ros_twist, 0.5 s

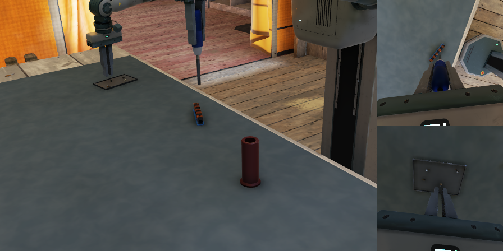R 710 -516 39, 1 -9 -100, 99 16 -1, 10. L 594 -11 246, 0 -1 -100, -91 -41 0, 33. Base. Camera 1254 1118 573, -43 -80 -42, -86 50 -6

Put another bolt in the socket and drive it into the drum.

right_twist: {linear: {x: -0.002, y: -0.002, z: -0.020}, angular: {x: 0.00, y: 0.00, z: -0.07}}
right_gripper: {position: 0.010}
left_twist: {linear: {x: 0.000, y: 0.000, z: 0.000}, angular: {x: 0.00, y: 0.00, z: 0.00}}
left_gripper: {position: 0.023}
cmd_vel: {linear: {x: 0.000, y: 0.000}, angular: {z: 0.000}}
